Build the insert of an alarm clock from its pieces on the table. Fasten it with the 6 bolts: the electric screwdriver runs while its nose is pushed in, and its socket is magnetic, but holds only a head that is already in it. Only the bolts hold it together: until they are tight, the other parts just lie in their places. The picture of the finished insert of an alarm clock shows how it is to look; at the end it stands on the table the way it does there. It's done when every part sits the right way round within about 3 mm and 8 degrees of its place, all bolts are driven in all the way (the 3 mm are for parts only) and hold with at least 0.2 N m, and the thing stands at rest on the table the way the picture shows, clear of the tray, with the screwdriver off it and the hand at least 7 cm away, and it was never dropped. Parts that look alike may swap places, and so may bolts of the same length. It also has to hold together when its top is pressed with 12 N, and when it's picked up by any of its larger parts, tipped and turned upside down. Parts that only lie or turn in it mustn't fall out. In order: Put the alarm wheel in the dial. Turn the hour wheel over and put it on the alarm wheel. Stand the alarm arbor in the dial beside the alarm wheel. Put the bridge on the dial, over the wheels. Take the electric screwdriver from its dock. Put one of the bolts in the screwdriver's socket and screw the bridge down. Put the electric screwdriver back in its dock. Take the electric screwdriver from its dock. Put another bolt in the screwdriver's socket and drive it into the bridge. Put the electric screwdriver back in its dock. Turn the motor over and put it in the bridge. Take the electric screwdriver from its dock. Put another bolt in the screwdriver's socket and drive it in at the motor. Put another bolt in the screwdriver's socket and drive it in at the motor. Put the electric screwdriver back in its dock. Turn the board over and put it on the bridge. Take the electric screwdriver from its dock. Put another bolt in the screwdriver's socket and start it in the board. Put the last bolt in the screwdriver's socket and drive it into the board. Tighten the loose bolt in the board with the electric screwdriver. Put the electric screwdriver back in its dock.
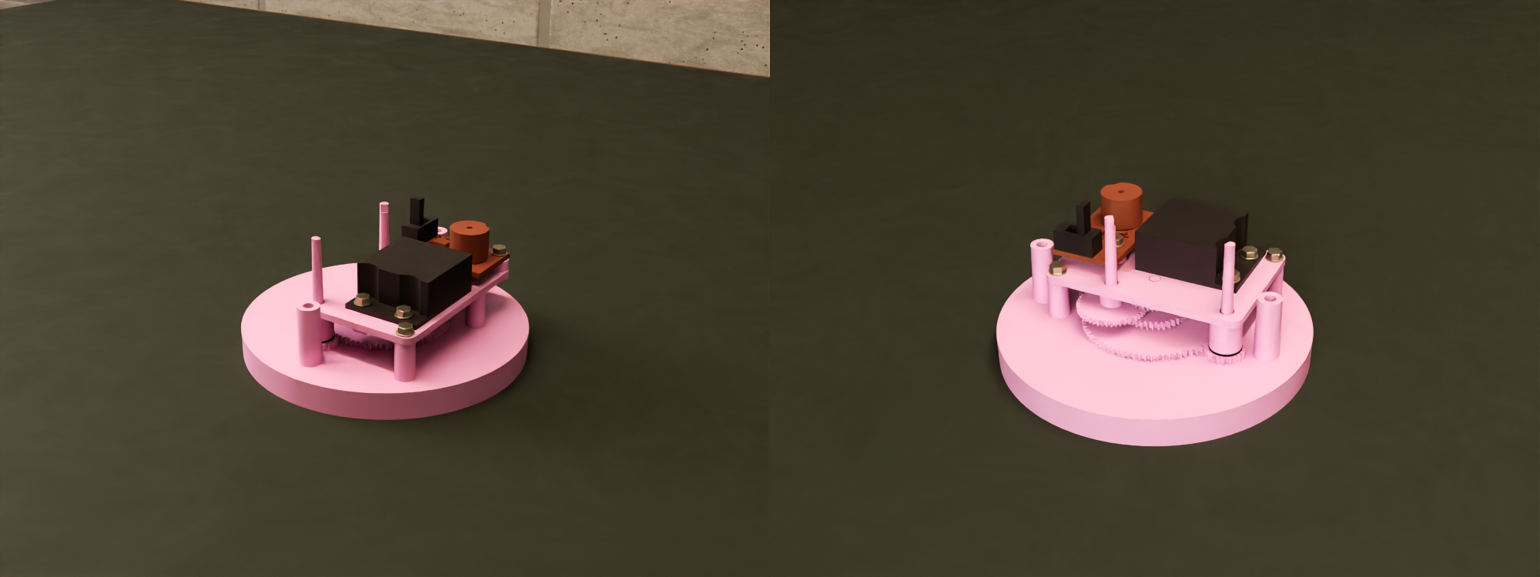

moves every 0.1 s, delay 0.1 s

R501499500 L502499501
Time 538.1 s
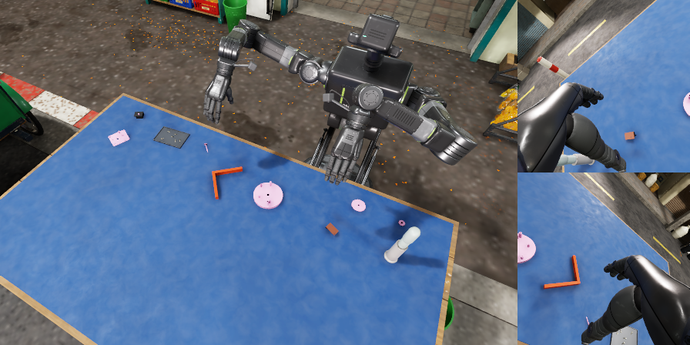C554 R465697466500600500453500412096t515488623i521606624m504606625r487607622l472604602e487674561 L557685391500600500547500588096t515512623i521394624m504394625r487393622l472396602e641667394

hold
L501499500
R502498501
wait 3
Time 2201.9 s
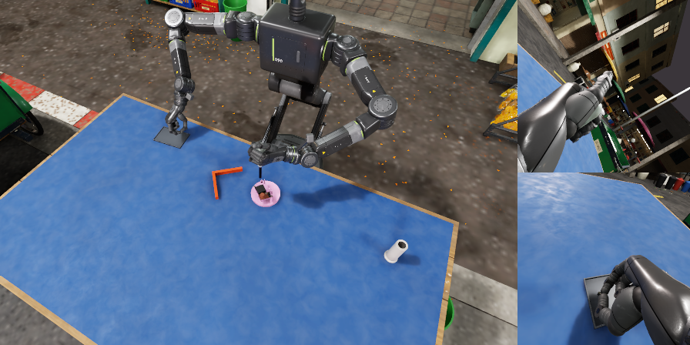C554 R408754492525591467417503444000t518539606i519552607m507545563r490543556l478542551e407676594 L488689423418468547548506588000t566405579i521456584m505465575r489468571l471457573e608689448

R509485495497494495500 L481495520512487508500
R509486495496494494500 L481495519512487507500
R509486494496494494500 L481496520512487507500e475522503
R509486495496494494500 L481496520512487508500
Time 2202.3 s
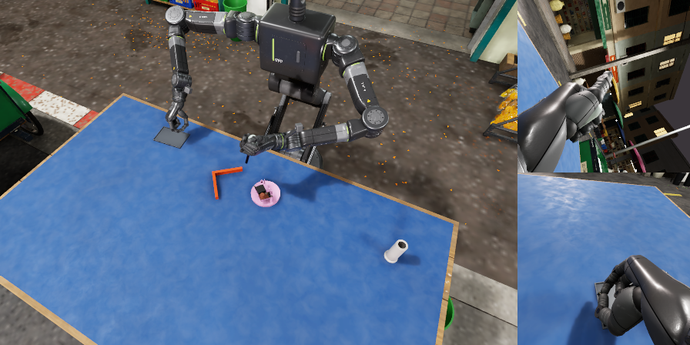C554 R412748490535587465423506437000t518539606i519552607m507545563r490543556l478542551e407675595 L480687431416452524531494595000t566405579i521456584m505465575r489468571l471457573e601702450

R510487495496494495500 L481495520512486508500m500499494
R510488495496494495500 L480496521513486507500e459519504
R510487495496494495500 L481496522513487507500
R509487496496494494500 L481496521512487508500r500499495
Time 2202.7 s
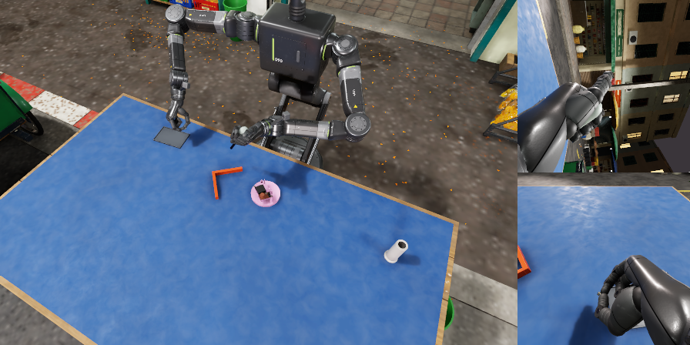C554 R416743487545582464429508430000t518539606i519552607m507545563r490543556l478542551e407674596 L471685438419441498513479597000t566405579i521456584m505465575r489468571l471457573e584710452

R510487496497494494500 L482496519512487508500
R510487496496494495500 L481496519513487508500e448517519
R511487495496493495500e499495497 L481495520513487508500m500499494
R511487495496494495500 L482495519512487508500
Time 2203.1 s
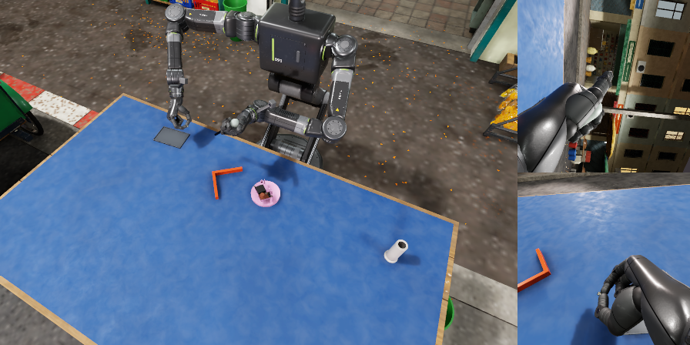C554 R420738485554576464436509423000t518539606i519551607m507545563r490543556l478542551e407673596 L464684445429435473499462593000t566405579i521456584m505465575r489468570l471457572e564718460

R511486494496494495500 L484495516510489507500
R512487495496494494500 L485499513507493505500e465501519
R512486495496493494500 L487502510504496503500e474493509
R512487496497494495500 L489505508502498501500e481488502
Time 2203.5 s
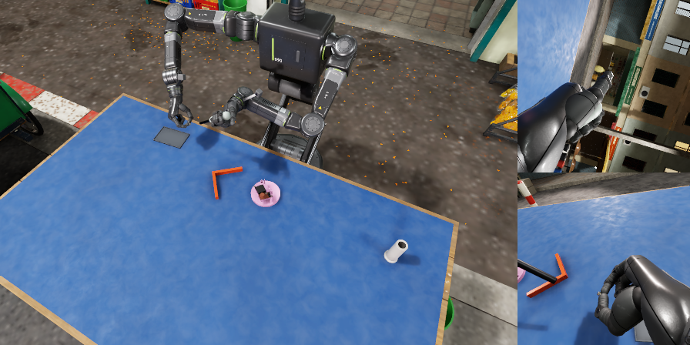C554 R424733483563569465444509418000t518539606i519551607m507545563r490543556l478542551e407673594 L457684451439434456490451586000t566405579i521456584m505465575r489468570l471457572e549719468

R511489496497495496500 L491506507502499501500e485487499
R508491497497496497500 L493504505e489488499
R504495499499498498500
L500499501
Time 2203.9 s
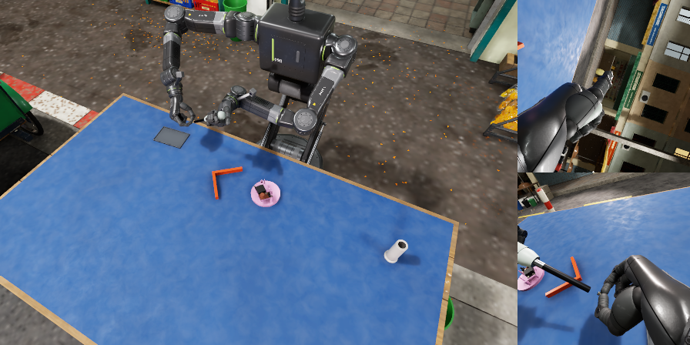C554 R427729481569564467451509414000t518539606i519551607m507545563r490543556l478542551e407674593 L453687453441434453489449585000t566405579i521456584m505465575r489468570l471457572e545714468

R502498501
hold
R501498501
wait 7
Ri501494497
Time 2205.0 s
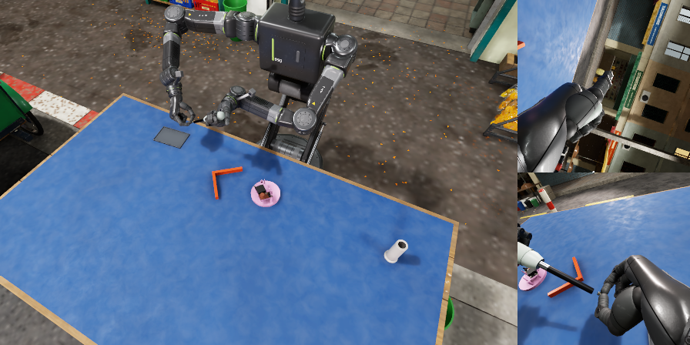C554 R427729481569564467450509414000t518539606i519551607m507545563r490543556l478542551e407674594 L453687453441434453489449585000t566405579i521456584m505465575r489468570l471457572e545714468

hold
hold
hold
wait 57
L500498502
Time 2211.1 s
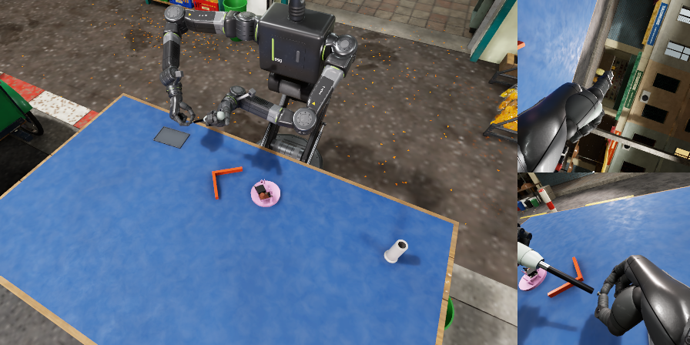C554 R427729481569564467450509414000t518538606i519551608m507545563r490543556l478542551e407674594 L453687453441434453489449585000t566405579i521456584m505465575r489468570l471457572e545714468

L498498503
L497499503
L498500503
L499500502
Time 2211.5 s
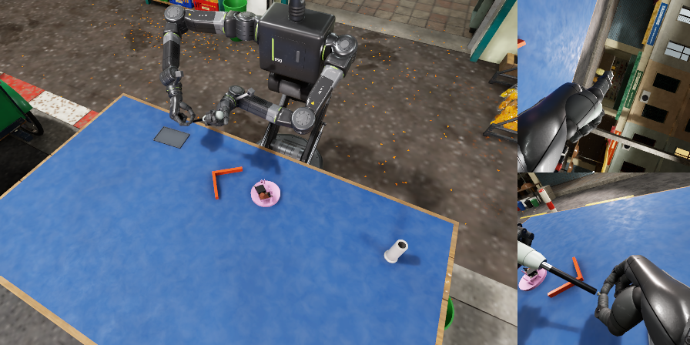C554 R427729482569564467450509414000t518538606i519551608m507545563r490543556l478542551e407674594 L451687454441434453489449585000t566405579i521456584m505465575r489468570l471457572e544715469

L499499502
hold
L500498501
L500498501
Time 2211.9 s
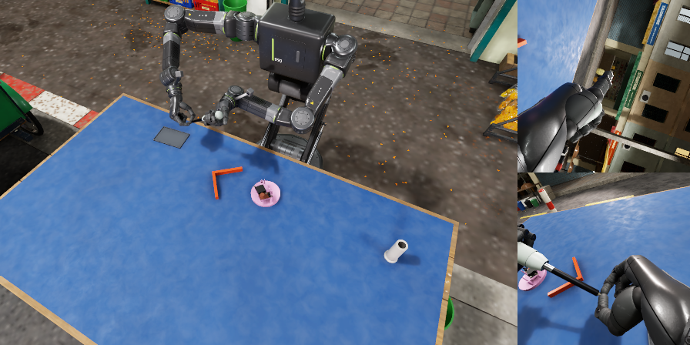C554 R427729482569564467450509414000t518538606i519551608m507545563r490543556l478542551e407674594 L451688455440434454489449585000t566405579i521456584m505465575r489468570l471457572e543715469

hold
hold
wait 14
L501498501500501501500
L501498502498503503500
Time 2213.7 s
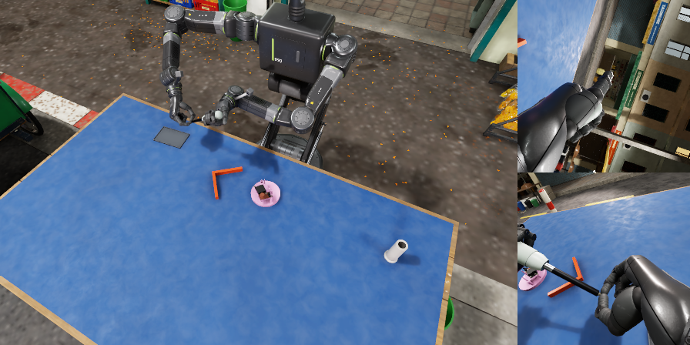C554 R427729482569564467450509414000t518539606i519551608m507545563r490543556l478542551e407674594 L450688455440435454490449586000t566405579i521456584m505465575r489468570l471457572e543715469

L502498503495504504500
L503497503494505505500
L502497503494506505500r499499495e505497495
L502497503494506505500
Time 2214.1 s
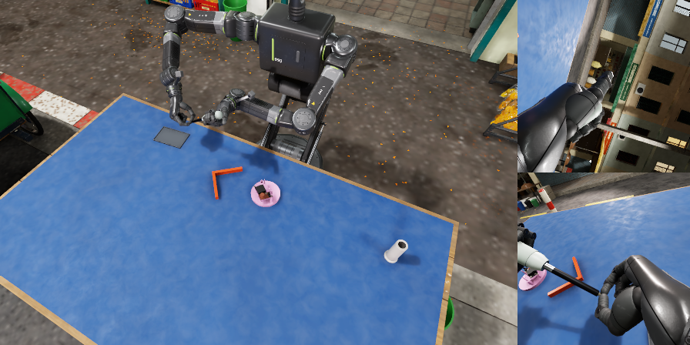C554 R427729482569564467450509414000t518538606i519551608m507545563r490543556l478542551e407674594 L451687456441429463498455589000t566405579i521456584m505465575r489468570l471457572e546714467

L502497503494506505500m500499494
L502498503494505505500
L502497503494505505500
L502497504494506505500
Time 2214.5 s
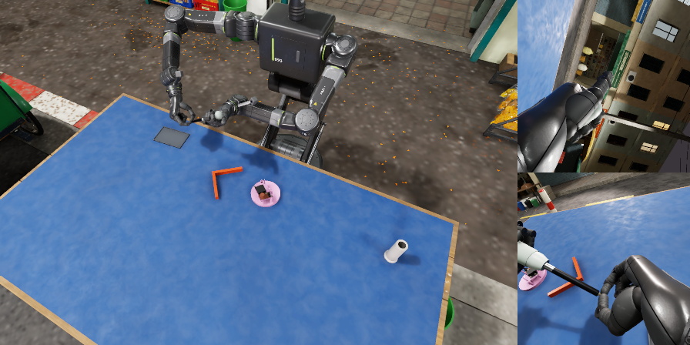C554 R427729482569564467450509414000t518538606i519551608m507545563r490543556l478542551e407674594 L451686457443422475508464593000t566405579i521456584m505466574r489468570l471457572e548714465

L502498504494506505500r500499495
L502498504494505505500e501496496
L502498504494505505500
L502498504494506505500
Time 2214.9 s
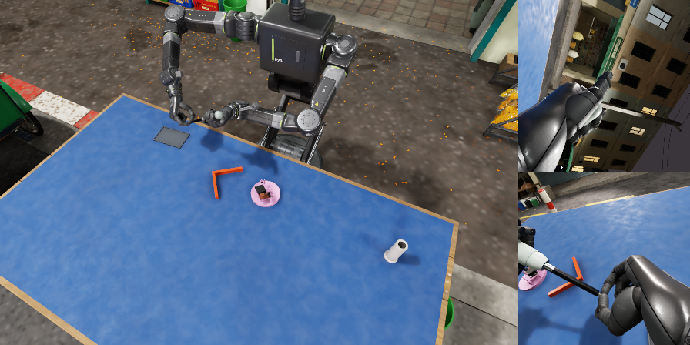C554 R427729482569564467450509414000t518539606i519551608m507545563r490543556l478542551e407674594 L452686459447417487518473595000t566405579i521456584m505466574r489468570l471457572e550713463

L502497504494506505500l500500499
L503497504494506505500
L503498504495505504500
L502498503498503503500
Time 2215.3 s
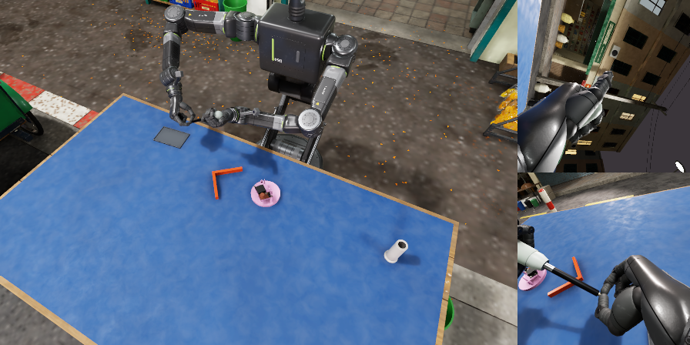C554 R427729482569564467450509414000t518538606i519551608m507545563r490543556l478542551e407674594 L452685461451413499528483595000t566405579i521456584m505466574r489468570l471457572e551712462

hold
hold
Li500501495m500499494
hold
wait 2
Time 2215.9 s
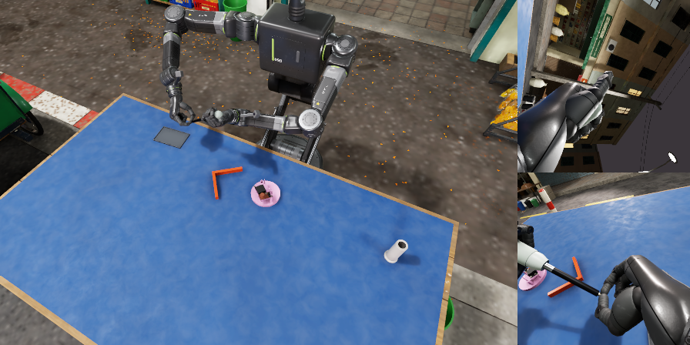C554 R427729482569564467450509414000t518538606i519551608m507545563r490543556l478542551e407674594 L453685461452412501530485594000t567405579i521457583m505466574r489468570l471457572e551712462

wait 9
L502498502499501502500
L503498502497504504500
L503498503495505505500
L503498503494506505500r500499495e498494499
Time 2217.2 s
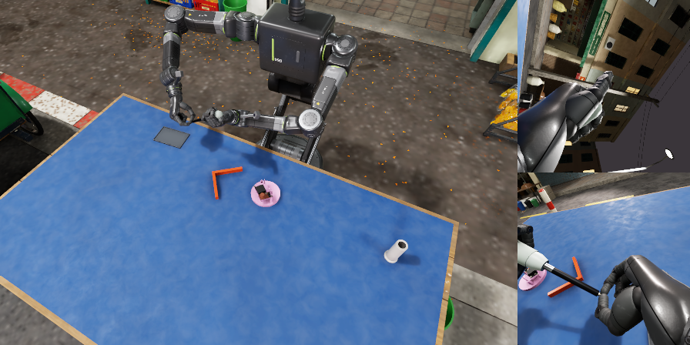C554 R427729482569564467450509414000t518538606i519551608m507545563r490543556l478542551e407674594 L453685462455411506533489594000t567405579i521457583m505466574r489468570l471457572e551711462

L503498504494506505500
L503498503495506505500
L503498503495506505500
L503498503494506505500
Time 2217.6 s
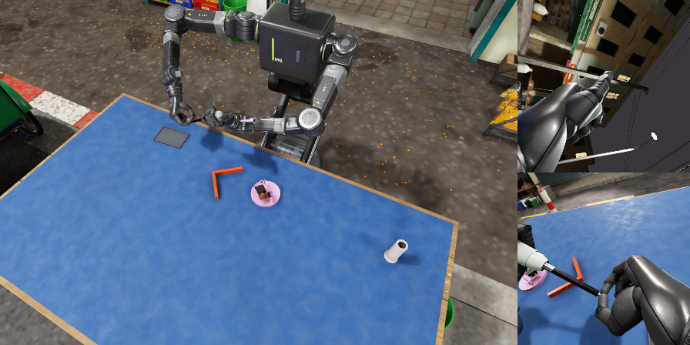C554 R427729482569564467450509414000t518538606i519551608m507545563r490543556l478542551e407674594 L454685463463409519542501591000t567405579i521457583m505466574r489469570l471457572e551709461

L503498503494506505500m500499494
L503498503494506505500
L503499503494505505500
L504499503494506505500
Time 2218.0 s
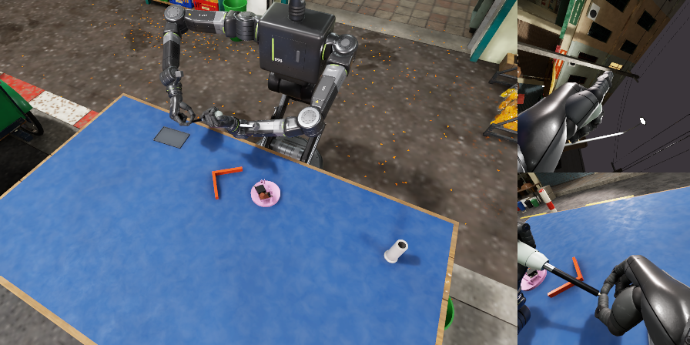C554 R427729481569564467450509414000t518538606i519551608m507545563r490543556l478542551e407674594 L455685465470409529548511587000t567405579i521457583m505466574r489469569l471457572e550708461

L504500503494506505500l500500498
L504500503494505505500
L503499503494505505500e492495502
L504498503494506505500
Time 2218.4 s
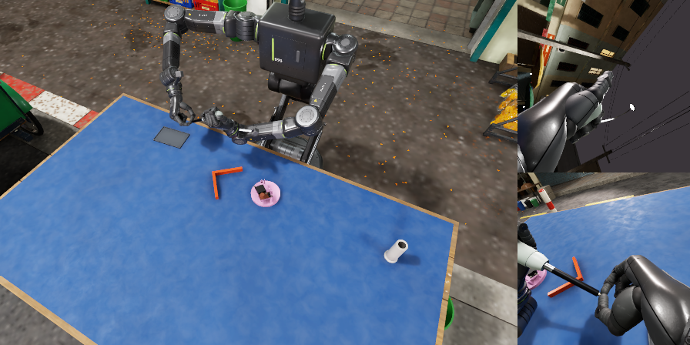C554 R427729482569564467450509414000t518538606i519551608m507545563r490543556l478542551e407674594 L457685466478410539554522581000t567405579i521457583m505466574r489469569l471458572e548707462

L503498503496505503500r500498495
L502498502498502502500l500500499
hold
hold
